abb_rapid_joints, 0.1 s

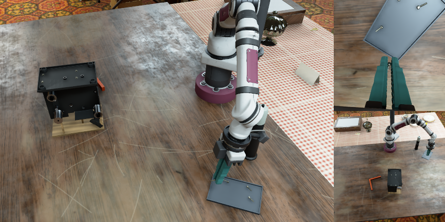R joints -23 49 82 -27 56 70, 461 153 66, 9 -14 -99, 80 60 -1, 6. Camera 1024 250 795, -68 -31 -66, -42 91 1
MoveAbsJ [-23.1,48.7,81.9,-27.3,56.3,69.5], vmax, fine, tool0;
g_MoveTo 5.8;

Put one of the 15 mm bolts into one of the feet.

MoveAbsJ [-21.6,44.0,81.0,-31.4,63.5,60.5], vmax, fine, tool0;
g_MoveTo 0.0;
